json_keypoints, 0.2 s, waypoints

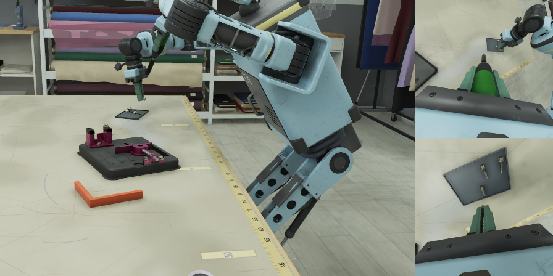R 471 -361 77, -19 5 -98, -45 -89 4, 5. L 420 -90 315, 27 -51 -81, -58 -76 29, 36. Base. Camera 567 1636 488, -18 -94 -28, -98 18 4
{"right": {"points": [493.3, -367.2, 194.8, 476.2, -350.4, 76.5, 465.1, -372.3, 77.6]}, "left": {"points": [387.5, -28.7, 413.0, 404.1, -111.4, 323.3, 436.4, -69.0, 307.4]}, "base": [0.0, 0.0, 0.000]}

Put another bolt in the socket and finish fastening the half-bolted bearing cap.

{"right": {"points": [503.4, -338.8, 214.6, 475.4, -309.4, 101.2, 464.0, -326.2, 101.5]}, "left": {"points": [388.2, -30.2, 409.9, 415.1, -99.4, 315.1, 426.8, -84.1, 309.4]}, "base": [0.0, 0.2, 0.000]}
